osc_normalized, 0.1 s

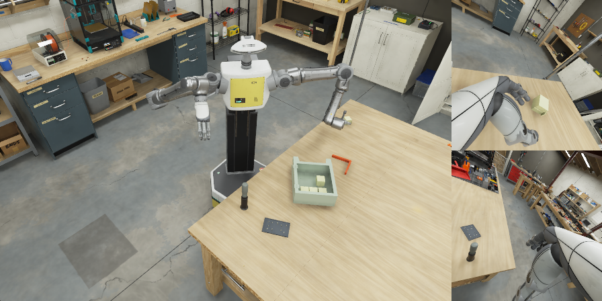R 576 -276 521, 0 0 -100, 100 0 0, 104, tips 9 -10 133, 25 112 135, 7 113 135, -11 113 131. L 66 750 97, -28 86 -43, 82 45 36, 64, tips 12 -11 134, 26 -91 136, 6 -91 135, -11 -43 71. Base. Camera 1860 -277 1554, -73 6 -68, 9 100 -1

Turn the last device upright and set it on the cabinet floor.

[0.000, 0.000, 0.000, 0.000, 0.000, 0.000, -1.00, 0.000, 0.000, 0.000, 0.000, 0.000, 0.000, 0.000, 0.000, 0.000, 0.000, 0.000, 0.000, -0.113, 0.008, -0.026, -0.067, 0.091, -0.126, -0.23, 0.000, 0.000, 0.000, 0.000, 0.000, 0.000, 0.000, 0.000, 0.000, 0.000, 0.000, 0.000, 0.000, 0.000, 0.000]
